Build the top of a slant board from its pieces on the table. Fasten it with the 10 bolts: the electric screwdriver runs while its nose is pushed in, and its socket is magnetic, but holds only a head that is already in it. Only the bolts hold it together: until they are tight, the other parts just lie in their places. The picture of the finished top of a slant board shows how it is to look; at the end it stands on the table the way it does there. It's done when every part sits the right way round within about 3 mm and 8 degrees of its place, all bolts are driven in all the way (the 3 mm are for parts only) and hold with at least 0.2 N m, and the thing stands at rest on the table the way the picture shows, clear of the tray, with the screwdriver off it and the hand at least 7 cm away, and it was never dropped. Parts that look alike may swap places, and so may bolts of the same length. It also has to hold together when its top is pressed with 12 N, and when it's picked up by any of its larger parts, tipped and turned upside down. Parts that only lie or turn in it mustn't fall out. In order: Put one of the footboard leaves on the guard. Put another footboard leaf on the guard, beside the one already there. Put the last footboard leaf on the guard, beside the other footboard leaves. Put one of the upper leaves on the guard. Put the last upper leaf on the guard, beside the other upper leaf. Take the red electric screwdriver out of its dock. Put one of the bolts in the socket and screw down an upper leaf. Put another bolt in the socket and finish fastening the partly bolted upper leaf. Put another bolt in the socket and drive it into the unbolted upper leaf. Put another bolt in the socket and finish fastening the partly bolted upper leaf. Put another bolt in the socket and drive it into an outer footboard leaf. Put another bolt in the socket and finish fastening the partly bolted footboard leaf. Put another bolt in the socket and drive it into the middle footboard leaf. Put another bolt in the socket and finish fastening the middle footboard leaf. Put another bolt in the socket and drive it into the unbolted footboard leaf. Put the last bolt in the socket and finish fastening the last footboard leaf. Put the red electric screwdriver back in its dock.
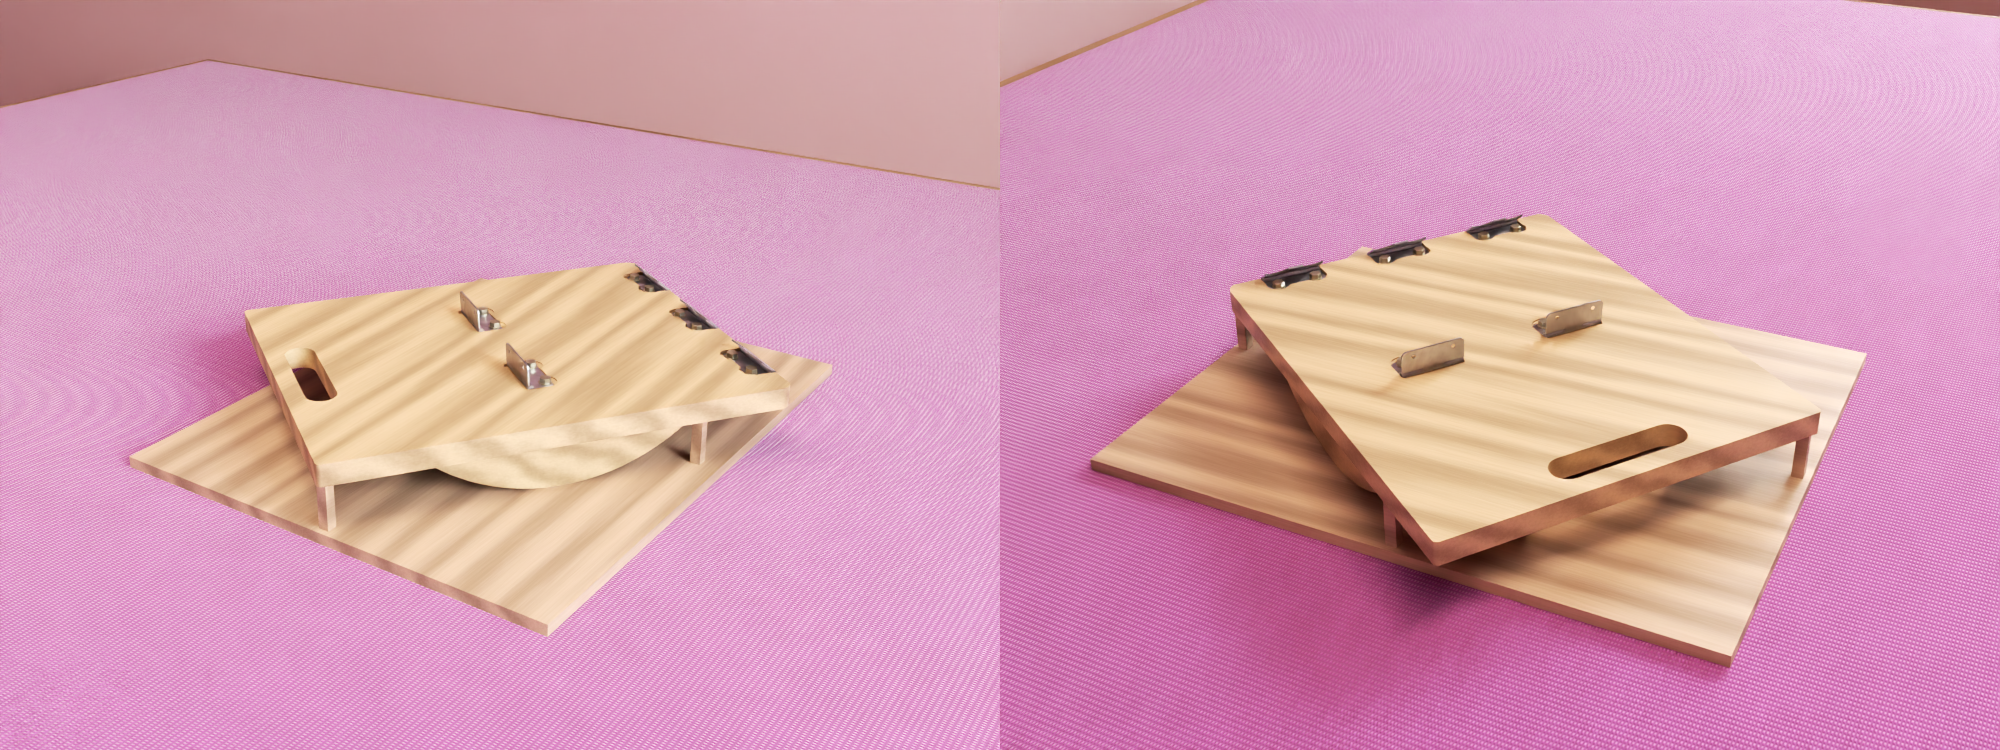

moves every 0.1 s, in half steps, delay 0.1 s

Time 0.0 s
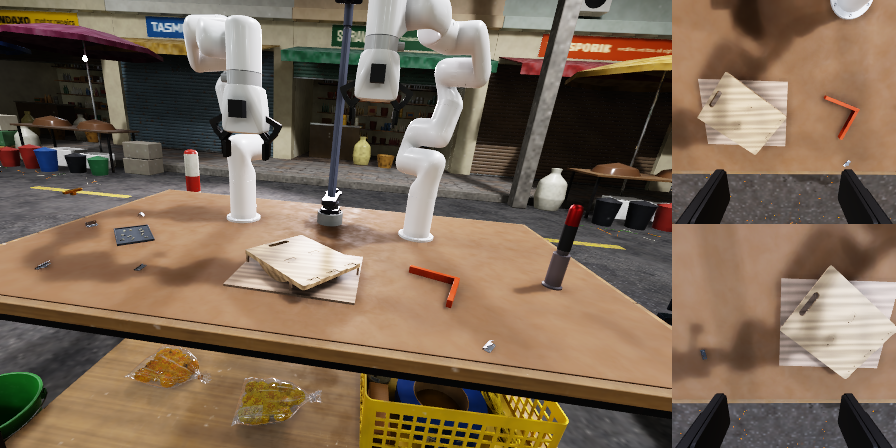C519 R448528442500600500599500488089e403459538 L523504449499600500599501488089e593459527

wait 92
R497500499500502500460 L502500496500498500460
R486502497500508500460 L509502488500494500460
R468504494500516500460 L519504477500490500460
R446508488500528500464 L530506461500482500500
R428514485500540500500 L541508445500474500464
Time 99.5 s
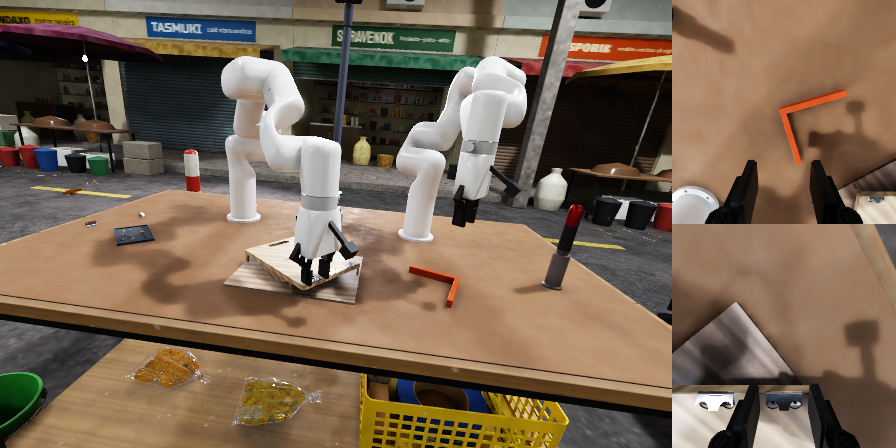C519 R495585406500600500430500429043e446483492 L584554434500600500430500429046e614466533

R481456507500502500503
R461456517500504500500
R443458525502506499500
R422462533502508499500
R409468539500508500500
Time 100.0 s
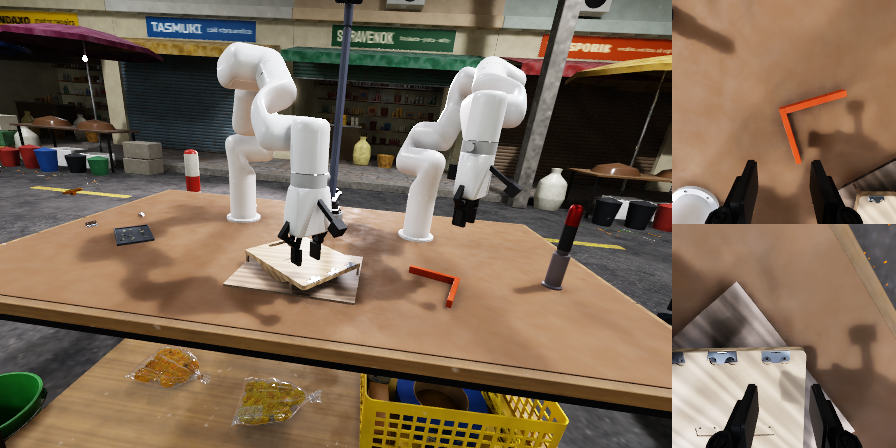C519 R487574410500600500428500431047e440475498 L584554434500600500430500429046e614466533

R404474542501510502500
R402476547501510502500
R402478547500512500500
R405484548502514499500
R403484549503516501500
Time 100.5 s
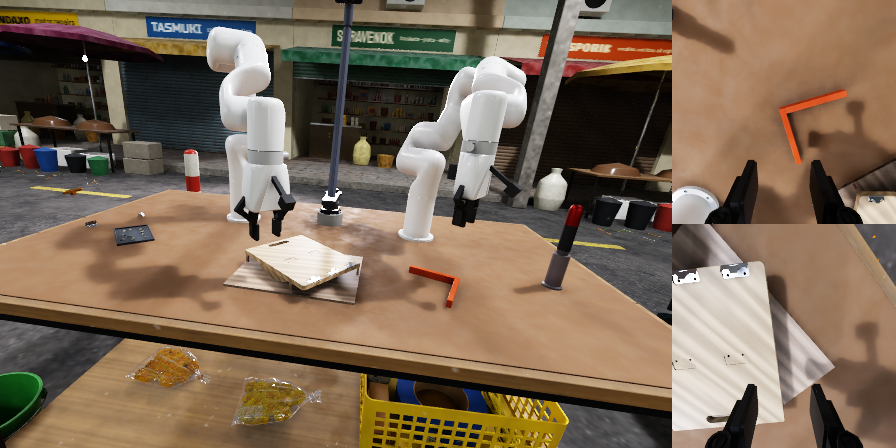C519 R462566422500600500422500438046e428463514 L584554434500600500430500429046e614466533

R403484552503516501500
R403484552500516500500
R403488552500518500500
R404488553500520500500
R406490554503522501500
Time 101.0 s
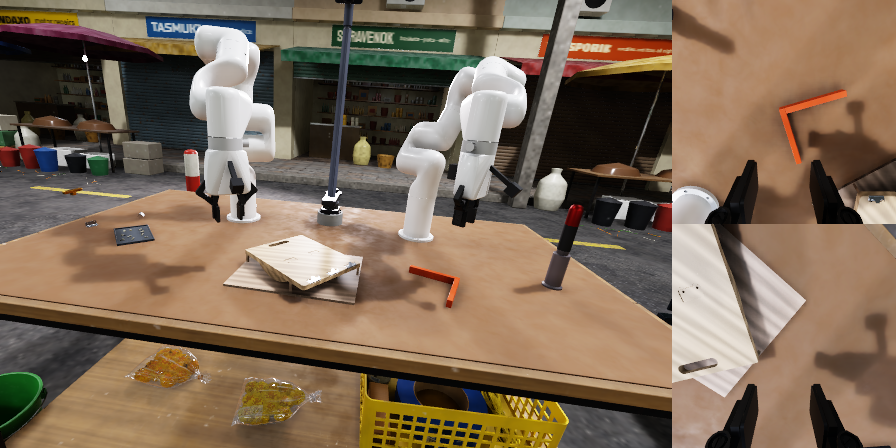C519 R438563435500600500414500449046e417458532 L584554434500600500430500429046e614466533

R406492557503522501500
R409496557501522502500
R406496557500524500500
R407494558500526500500e484512566
R411496561501528502500
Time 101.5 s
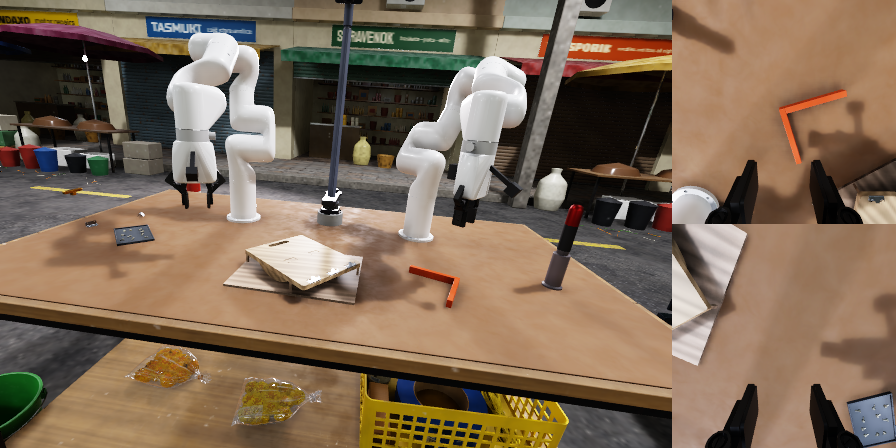C519 R410561452501600500404501470046e412459551 L584554434500600500430500429046e614466533

R412500563503528501500
R413500562503528501500
R413500562501530502500
R415502561501530502500
R414502566500532500500
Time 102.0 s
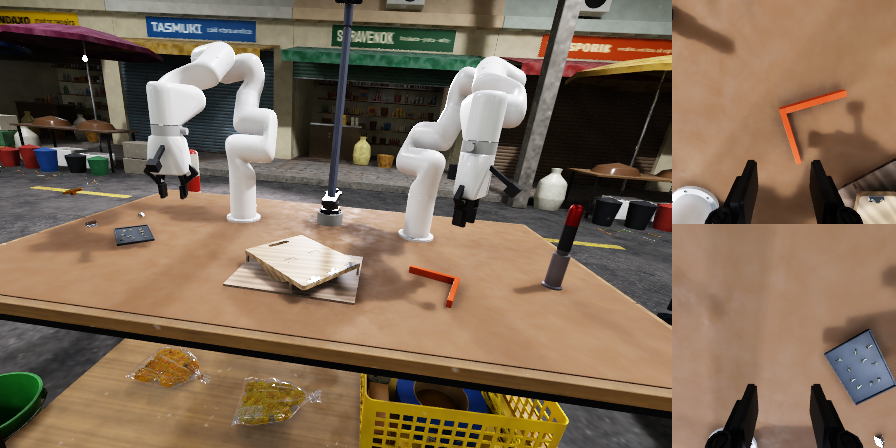C519 R386560469501600500400501497046e412463567 L584554434500600500430500429046e614466533

R418502566500534500500
R417504568501536502500
R419508567503536501500
R417508568501538502500
R417508571501540502500
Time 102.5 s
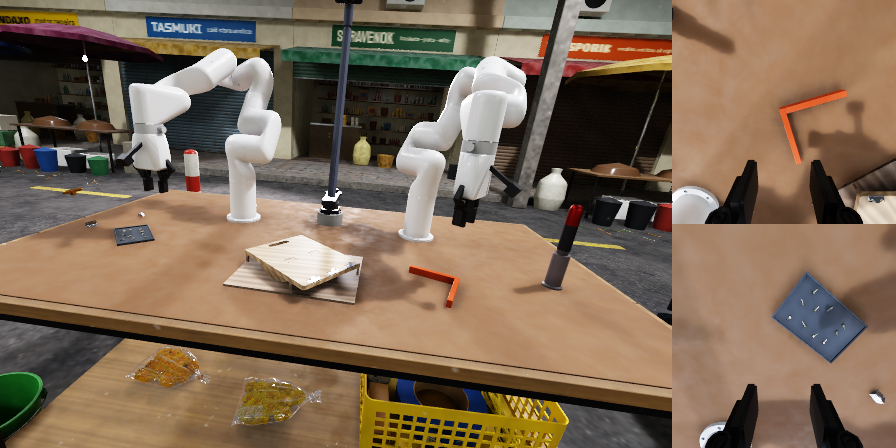C519 R366561486501600500403501526046e419465572 L584554434500600500430500429046e614466533

R420508572501540502500
R418512577501542502500
R423514577501542502500
R424516579501544502500
R425514578501544502500e480488467
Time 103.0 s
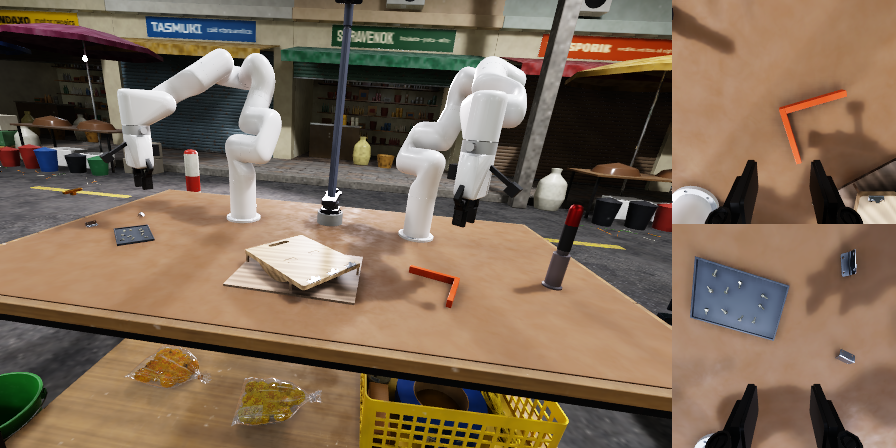C519 R342565509501600500423501564046e421463567 L584554434500600500430500429046e614466533

R436514569500538500500
R445512559500534500500
R460510543501524502500
R474506527501514502500
R488502512501506502500
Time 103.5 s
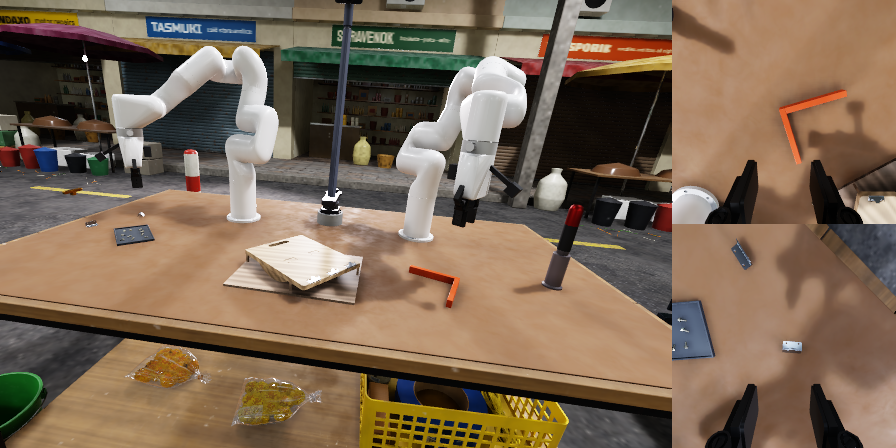C519 R326568526501600500449501586046e416460558 L584554434500600500430500429046e614466533

hold
hold
R500500500
hold
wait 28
R500500500500504500500
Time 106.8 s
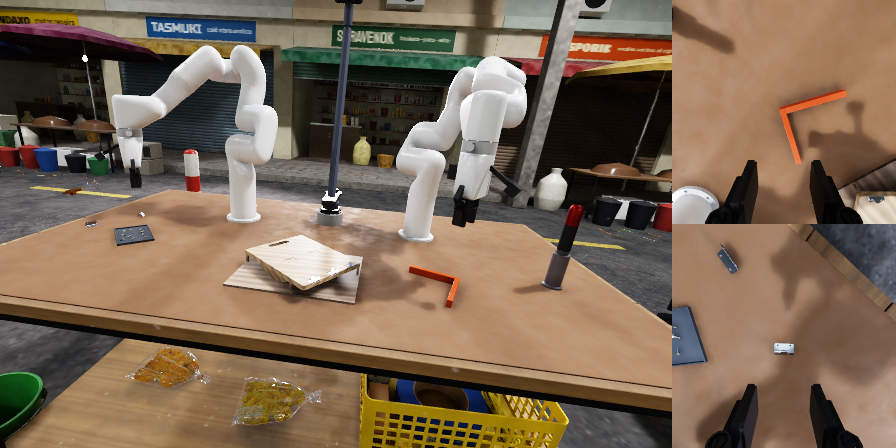C519 R324568528501600500451500587046e415460557 L584554434500600500430500429046e614466533

R500502500500510500500
R502504499500522500500
R503508501500534500500
R501510502500544500500
R501510502500554500500
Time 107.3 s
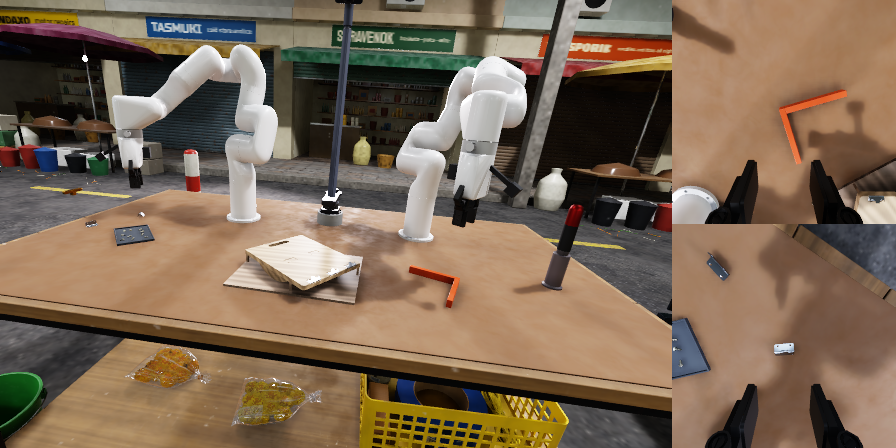C519 R324569528501600500465500594046e415459556 L584554434500600500430500429046e614466533

R500510500500558500500
R503512501500560500500
R502510499500560500500
R501510502500558500500
R502512499500558500500
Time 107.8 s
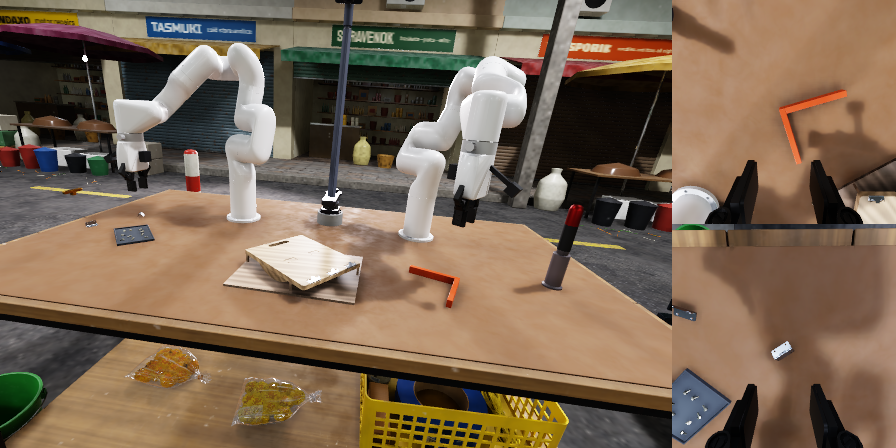C519 R325572528501600500519500598046e414459552 L584554434500600500430500429046e614466533

R503512501500560500500
R501510502500560500500
R501510502500560500500
R500510500500558500500
R500512500500558500500
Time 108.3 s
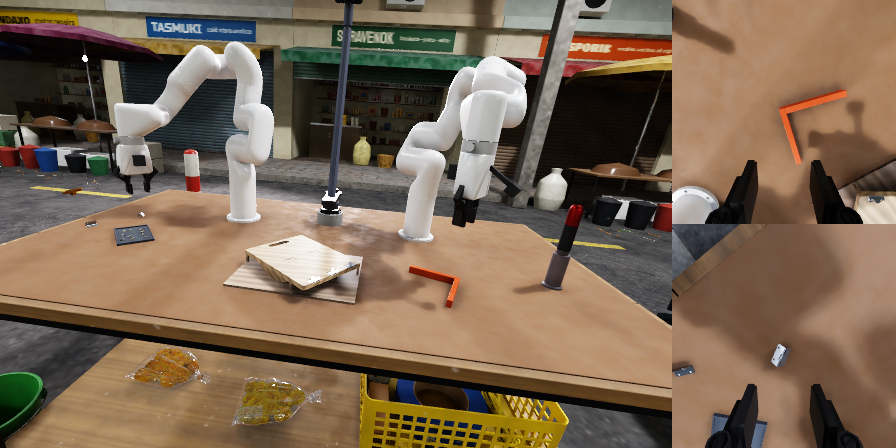C519 R325575528501600499569500573046e413458548 L584554434500600500430500429046e614466533

R500512500500558500500
R502510499500556500500
R501510502500560500500
R501512502500560500500
R502510499501558502500
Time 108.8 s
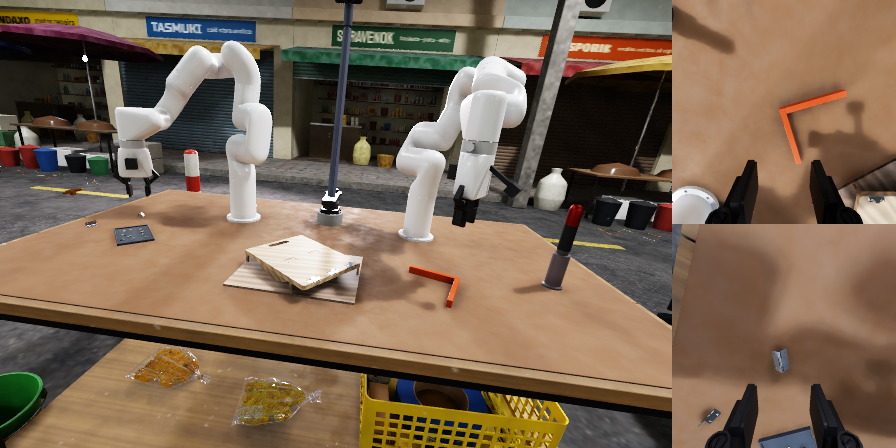C519 R325578529501600499597500525046e411458545 L584554434500600500430500429046e614466533

R500510500501558502500
R500510500500558500500
R500510500500558500500
R500510500500558500500
R502510499500558500500
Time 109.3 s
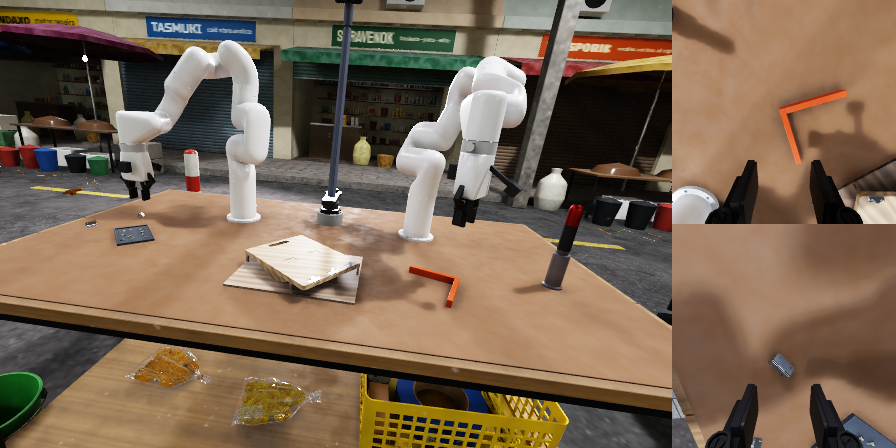C519 R325581529500600500595500470046e409458543 L584554434500600500430500429046e614466533

R501510502500560500500
R501512502500560500500
R500514500500556500500
R501516497500550500500
R500520500500538500500
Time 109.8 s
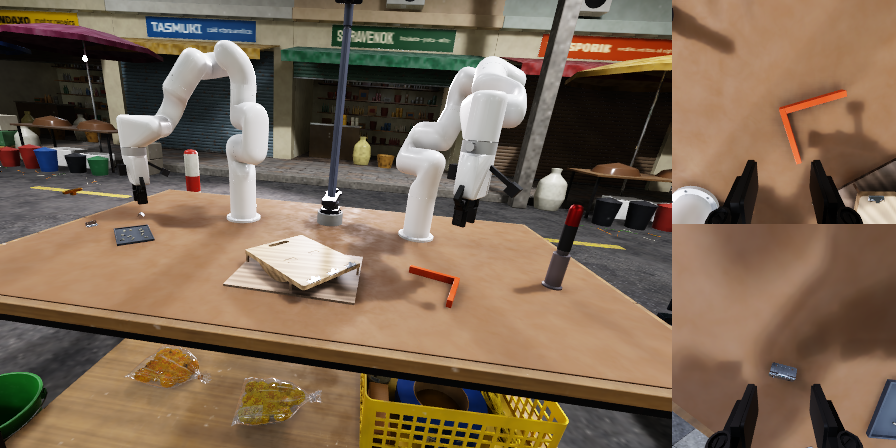C519 R326584529500600500569500427046e407458540 L584554434500600500430500429046e614466533

R501522502500526500500
R500520500500516500500
R500516500
R500512500
hold
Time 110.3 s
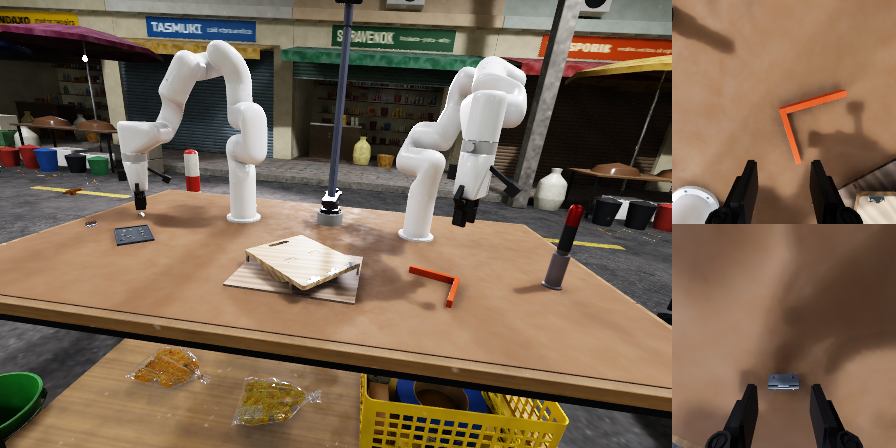C519 R326589529500600500546500411046e403459536 L584554434500600500430500429046e614466533

hold
hold
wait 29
R500502500
R500508500
R500516500
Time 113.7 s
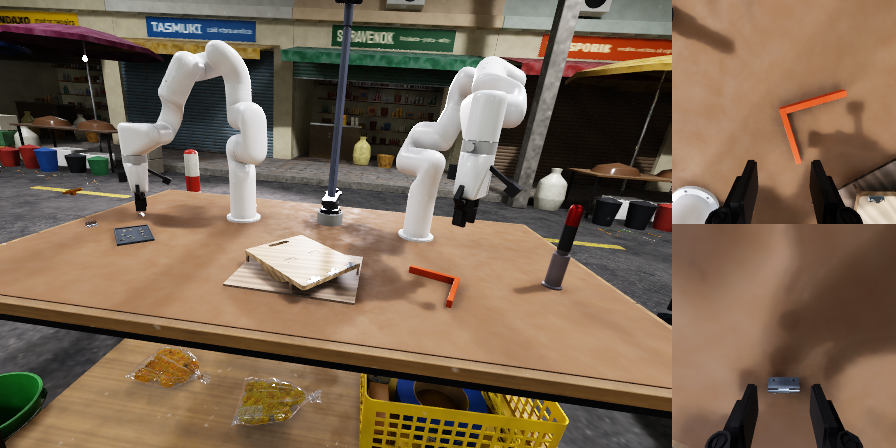C519 R326590529500600500546500411046e402459536 L584554434500600500430500429046e614466533

R500522500
R500524500
R500520500
R500514500
hold
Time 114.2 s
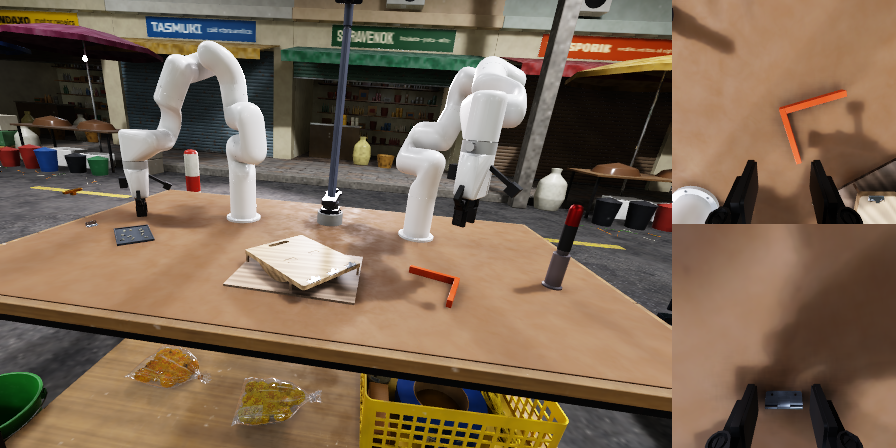C519 R326595529500600500546500411046e397461532 L584554434500600500430500429046e614466533

hold
R500500500500502500474
hold
hold
hold
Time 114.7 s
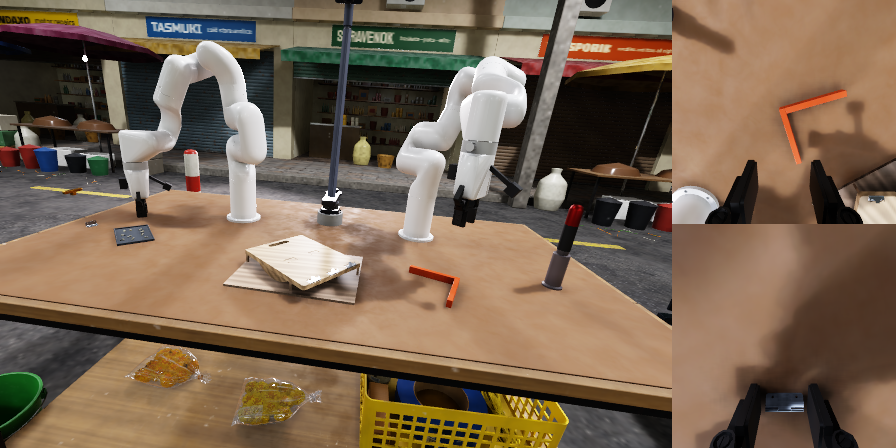C519 R326596529500600500545500411037e397461531 L584554434500600500430500429046e614466533

hold
hold
hold
hold
hold
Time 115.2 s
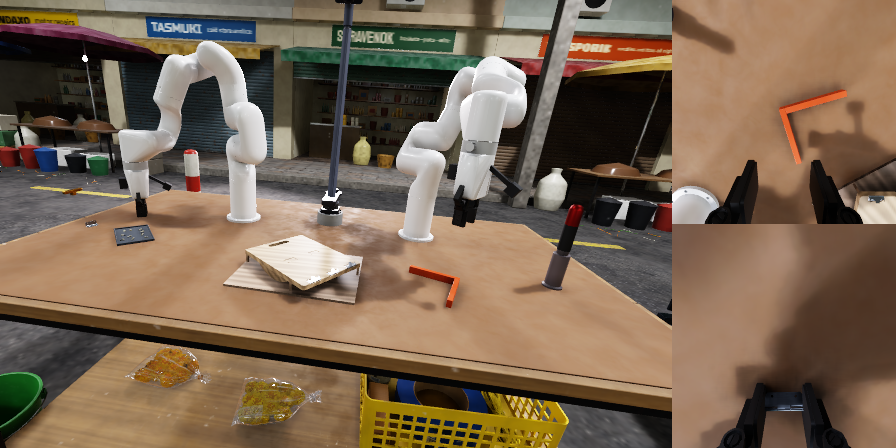C519 R326596529500600500545500411032e397461531 L584554434500600500430500429046e614466533

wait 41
R500500500
R502492499500498500500
R502484496500496500500
R506474491499488498500
R516470484499478494500
R524468474498464492500
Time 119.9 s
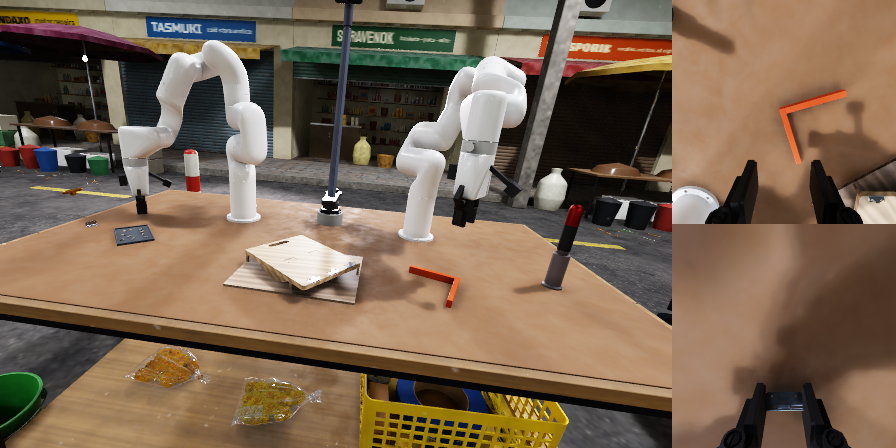C519 R327592527501600500551499414032e400460534 L584554434500600500430500429046e614466533

R534472463496452489500
R538480458496446486500
R540482455493442485500
R540482455492440486500
R542482454489438486500
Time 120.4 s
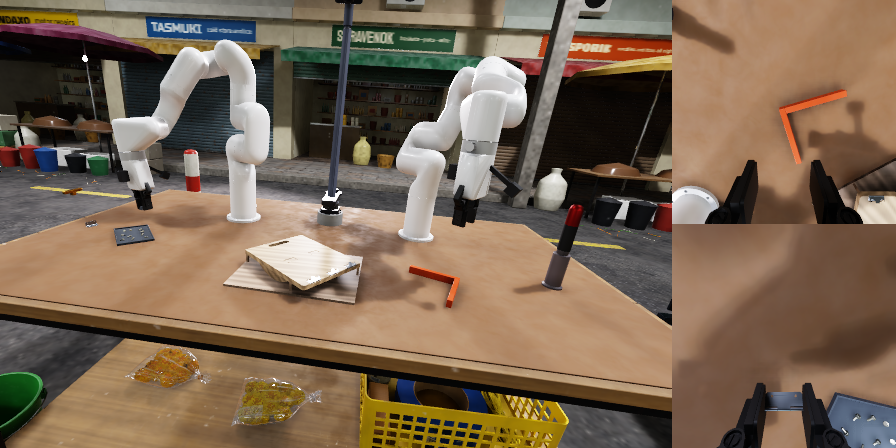C519 R337585517512599498585489448032e407458539 L584554434500600500430500429046e614466533

R543484455489440486500
R544486457486442485500
R546486456485442486500
R545486459483442487500
R548488459481442488500
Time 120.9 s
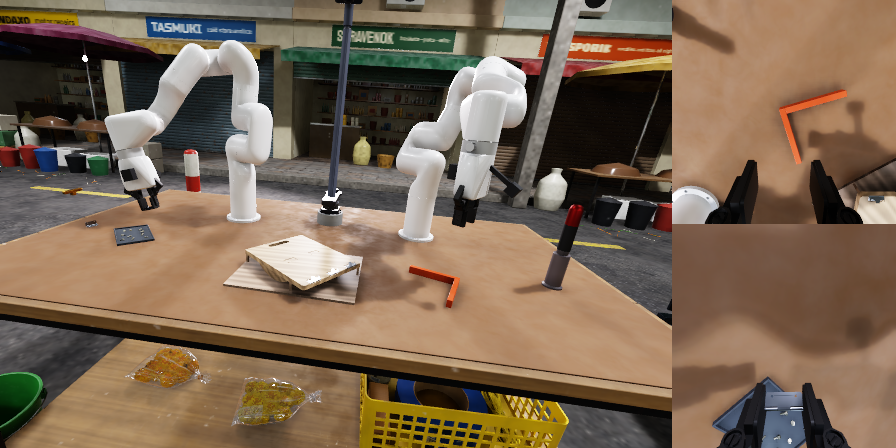C519 R349581504526597496597474504032e410458541 L584554434500600500430500429046e614466533

R547488462480444486500
R547488462478444487500
R546488460477444488500
R549490461476444487500
R551492460474444488500
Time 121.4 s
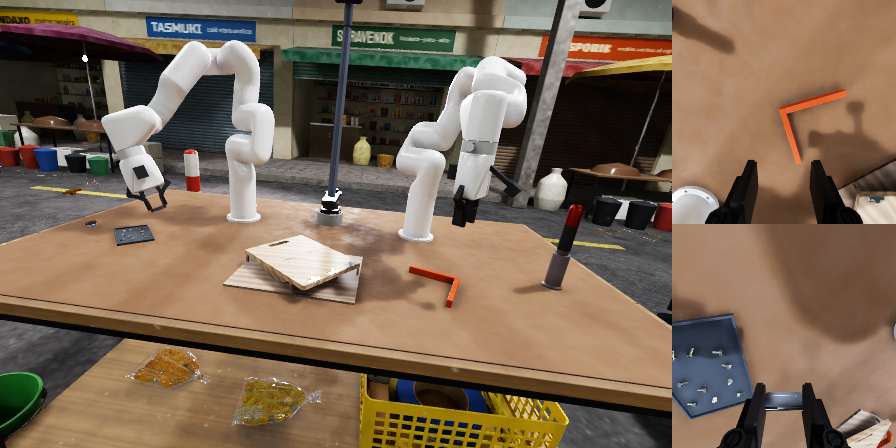C519 R362578493538592495576472559032e411458542 L584554434500600500430500429046e614466533

R549494461472446489500
R552492462471446487500
R551492465469448488500
R551494465468448489500
R554494465467448487500
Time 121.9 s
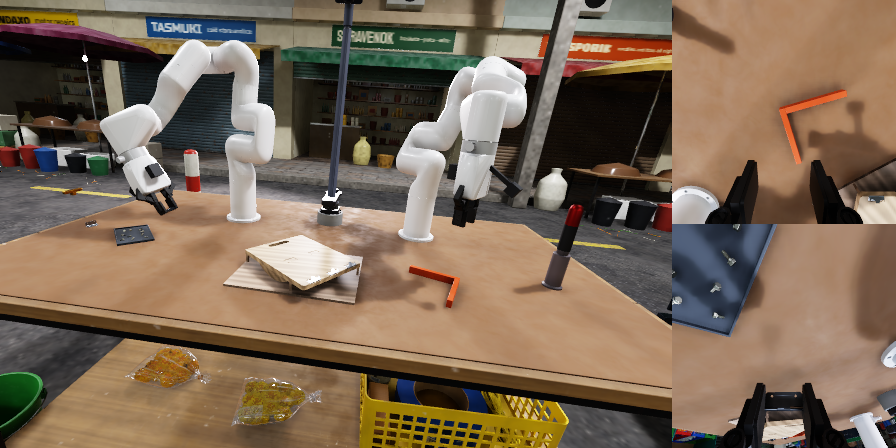C519 R375576483551586494533487594032e411458540 L584554434500600500430500429046e614466533

R552494466465450488500
R552494466463450489500
R553494468463452489500
R553494468461454489500
R553496468461454489500
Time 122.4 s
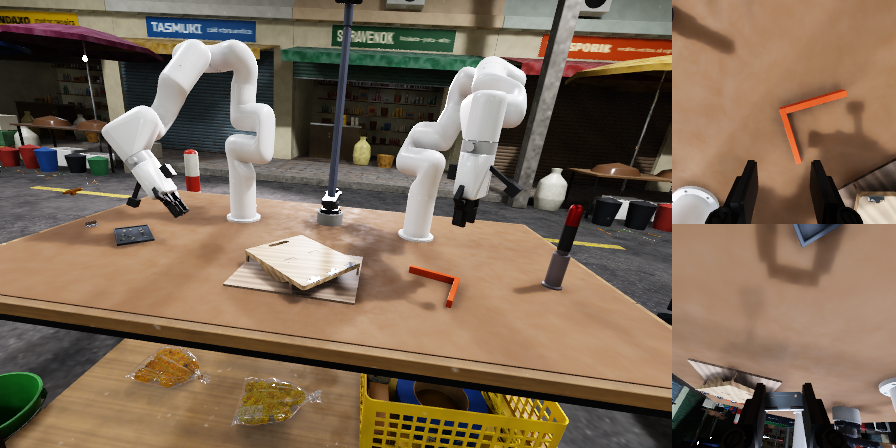C519 R390574473562578493487520597032e410458537 L584554434500600500430500429046e614466533

R556498469459454490500
R557496470457456491500
R558496472456456489500
R557498470456458489500
R554498470454460490500
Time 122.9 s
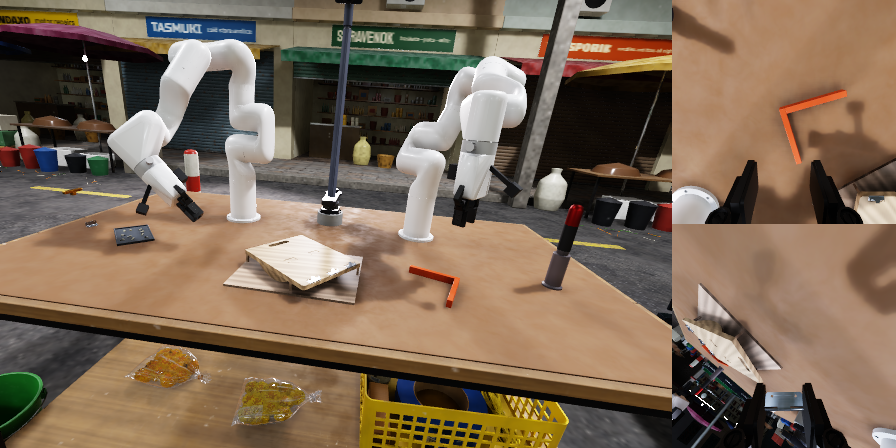C519 R405574465572569492453556568032e410458532 L584554434500600500430500429046e614466533

R555498471452460489500
R558500472450462490500
R559502474452464489500
R557502475450464490500
R558502477450466490500
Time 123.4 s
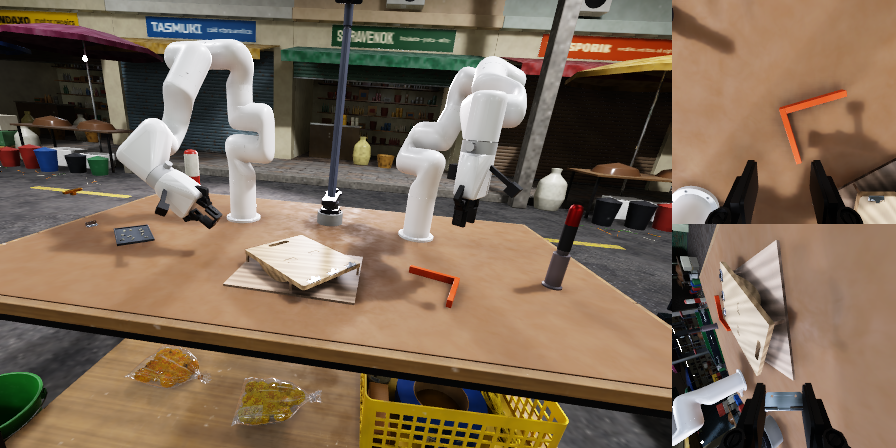C519 R421574457580559492443581516032e410459525 L584554434500600500430500429046e614466533

R557502478448468492500
R559502478447468490500
R557502478447470490500
R557502478445472491500
R555504479444474492500
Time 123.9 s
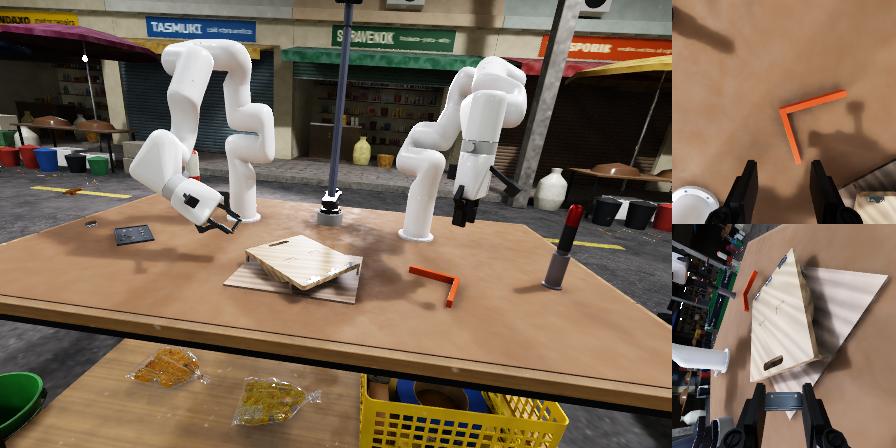C519 R437574450588547491453578458032e411461517 L584554434500600500430500429046e614466533

R559506481445474491500
R562506483444476492500e514512466
R561506484444478492500
R559508485441480491500
R556508485443482490500
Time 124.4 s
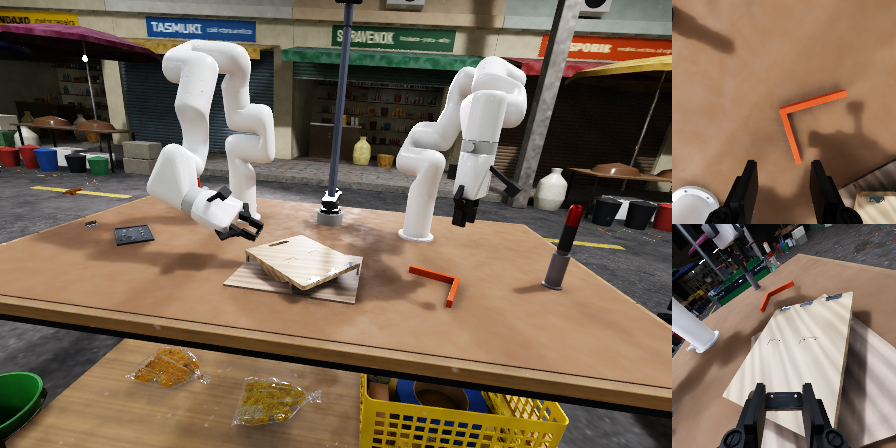C519 R452575445592537490471550418032e414464508 L584554434500600500430500429046e614466533

R557510487444482492500
R550512486449486493500
R536516490462490495500
R528522492475494497500
R513524494487498498500
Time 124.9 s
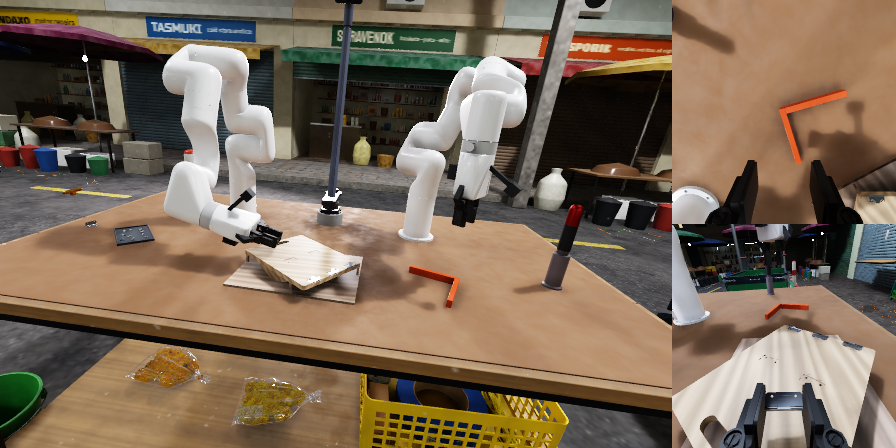C519 R466579441596525489488504401032e415470499 L584554434500600500430500429046e614466533

R505522501495498499500
R499514498
R499510498
R500504500
R498502501501500502514
